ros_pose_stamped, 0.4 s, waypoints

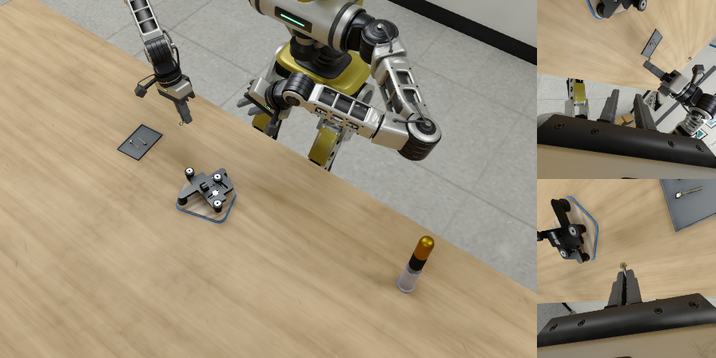R 406 -134 115, 1 33 -95, -16 -93 -32, 4. L 346 33 216, 1 -70 -71, 34 -67 66, 27. Base. Camera 1108 647 1228, -49 -34 -80, -60 80 2
right_pose: {position: {x: 0.4056, y: -0.1342, z: 0.1153}, orientation: {x: -0.983, y: 0.079, z: 0.010, w: 0.165}}
right_gripper: {position: 0.0038}
left_pose: {position: {x: 0.3460, y: 0.0326, z: 0.2163}, orientation: {x: 0.911, y: 0.162, z: -0.061, w: 0.375}}
left_gripper: {position: 0.0265}
base: {forward: 0.0000, left: 0.0000, turn_left: 0.000}

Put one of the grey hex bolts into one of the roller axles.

right_pose: {position: {x: 0.3783, y: -0.0817, z: 0.1431}, orientation: {x: -0.921, y: -0.306, z: -0.078, w: 0.230}}
right_gripper: {position: 0.0001}
left_pose: {position: {x: 0.3458, y: 0.0325, z: 0.2162}, orientation: {x: 0.911, y: 0.161, z: -0.062, w: 0.376}}
base: {forward: 0.0000, left: -0.0001, turn_left: 0.000}
